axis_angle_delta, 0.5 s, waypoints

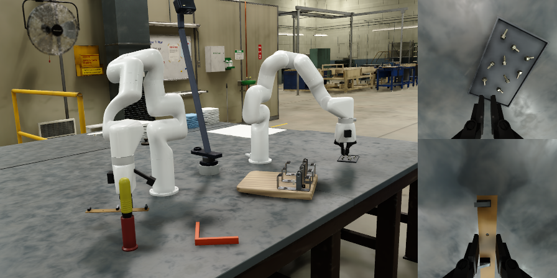R 225 -616 67, 0 0 -100, 70 -71 0, 26. L 413 603 59, 0 1 -100, 75 66 1, 11. Camera 1361 -1286 538, -71 68 -19, 69 72 -4

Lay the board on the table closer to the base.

right position: 12.9 14.1 -0.6; rotation: 0.01 -0.06 1.00 4.5; gripper: 0.0
left position: 0.0 0.0 0.0
